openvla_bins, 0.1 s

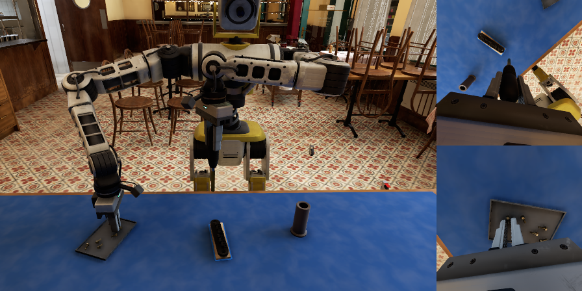R -302 235 805, -1 90 44, 9 44 -89, 10. L -15 -7 751, -2 90 44, -54 -38 75, 31. Base. Camera 588, 2 -90 -44

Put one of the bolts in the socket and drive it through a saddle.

128 129 129 128 128 128 23 128 128 128 128 128 128 0 128 128 128
